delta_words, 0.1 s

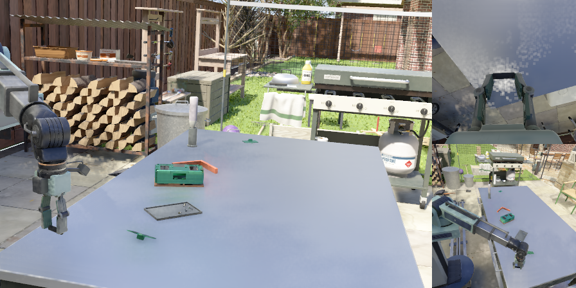R -367 495 1178, 1 100 -1, 84 -2 -55, 43. Base. Camera 555, 1 23 97, 100 -5 0

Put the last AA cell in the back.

R right 31 up 12 away 56 ccw 12 close 5
